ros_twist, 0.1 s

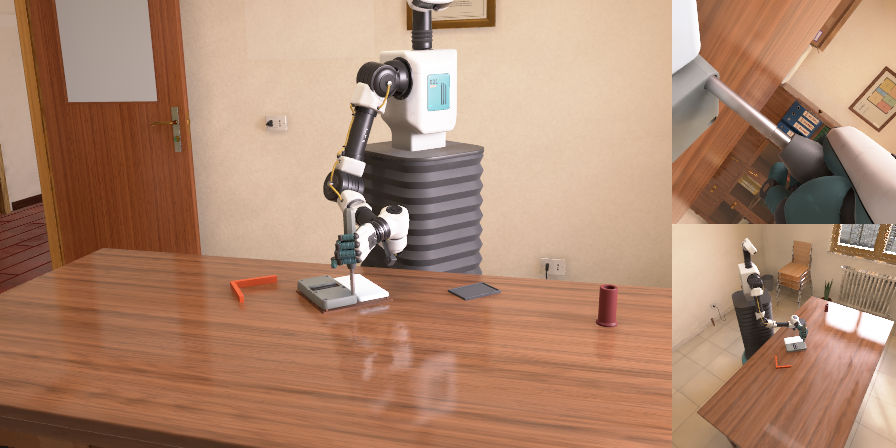R 310 -555 136, -44 -89 -12, 89 -42 -15, 0, tips 35 64 103, 20 38 68, 5 37 68, -9 33 64, -22 31 61. Base. Camera 1779 -1394 653, -83 49 -25, 52 85 -4

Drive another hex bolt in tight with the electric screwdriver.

twist: {linear: {x: -0.001, y: 0.001, z: -0.011}, angular: {x: 0.00, y: 0.00, z: 0.00}}
gripper: {position: 0.000}
thumb: {thumb_x: 0.000, thumb_y: 0.000, thumb_z: 0.000}
index: {index_x: 0.000, index_y: 0.000, index_z: 0.000}
middle: {middle_x: 0.000, middle_y: 0.000, middle_z: 0.000}
ring: {ring_x: 0.000, ring_y: 0.000, ring_z: 0.000}
little: {little_x: 0.000, little_y: 0.000, little_z: 0.000}
cmd_vel: {linear: {x: 0.000, y: 0.000}, angular: {z: 0.00}}
